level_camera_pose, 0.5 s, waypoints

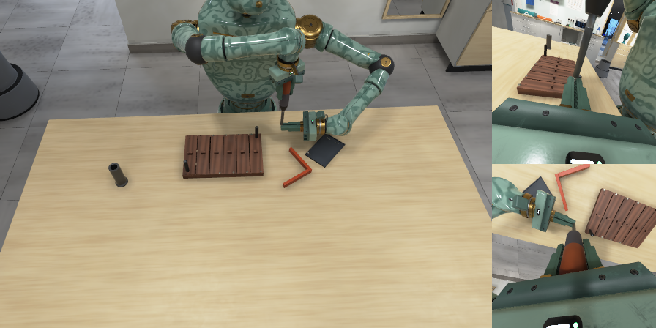R 121 891 924, 0 100 0, -85 0 -52, 34. L 131 1065 924, -99 9 6, 6 0 100, 3. Base. Camera 1190, -1 82 58, 100 1 0
R530723481500600500415500448034 L533766481401509506506500600003 B500500500

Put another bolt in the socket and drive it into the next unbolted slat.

R530723481500600499415500448000 L532765481401509506506500600005
